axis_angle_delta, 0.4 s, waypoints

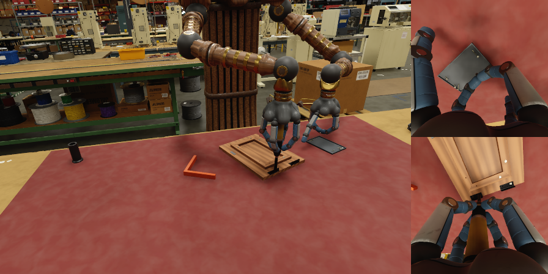R 819 -66 127, 1 -2 -100, 71 70 0, 24, tips 0 -22 178, 21 -3 177, 2 21 178, -21 4 178. L 618 249 44, 0 0 -100, -92 -39 0, 0, tips 0 7 162, 124 0 173, 0 -7 162, -124 0 173. Base. Camera 1595 -454 589, -89 13 -44, 17 98 -5

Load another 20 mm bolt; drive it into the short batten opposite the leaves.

right position: -0.1 0.0 -0.7; rotation: -0.71 0.69 -0.11 0.1; gripper: 0.9; thumb: -0.3 2.8 -1.8; index: -2.5 0.6 -1.4; middle: -0.6 -3.1 -2.0; ring: 4.3 -1.2 -3.3
left position: 0.1 0.0 -0.1; thumb: 0.0 -0.1 -0.1; index: 0.0 0.0 0.0; middle: 0.0 0.2 -0.2; ring: 0.0 0.0 0.0
base: 0.0 0.0 0.0
